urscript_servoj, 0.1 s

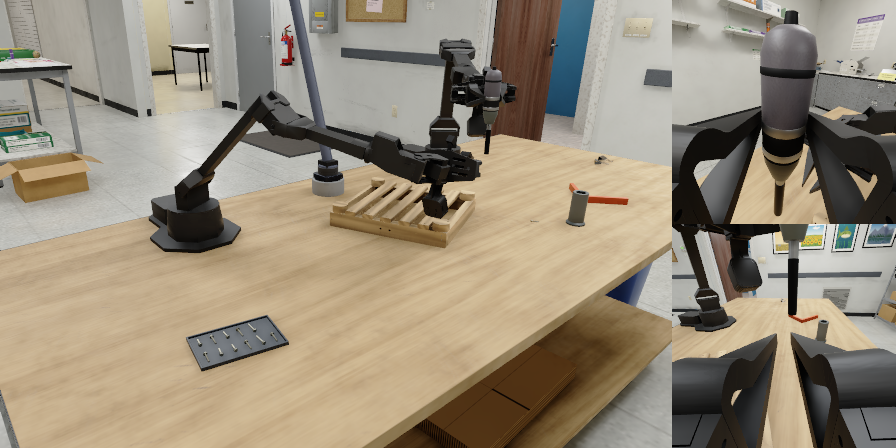R joints 30 44 60 89 66 75, 509 0 206, -12 99 -11, 99 12 4, 12. L joints 42 11 92 2 -12 -3, 514 59 337, 74 -67 -2, -67 -74 -2, 35. Camera 1199 -961 512, -71 59 -37, 64 77 0
servoj([0.5185, 0.7743, 1.0395, 1.5530, 1.1545, 1.3096]) # right
rq_move(208) # right
servoj([0.7389, 0.1955, 1.6061, 0.0388, -0.2084, -0.0591]) # left
rq_move(120) # left

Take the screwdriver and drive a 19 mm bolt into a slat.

servoj([0.4612, 0.7080, 1.1385, 1.4703, 1.1705, 1.2183]) # right
rq_move(209) # right
servoj([0.6811, 0.1756, 1.6630, 0.0389, -0.2451, -0.0583]) # left
rq_move(158) # left
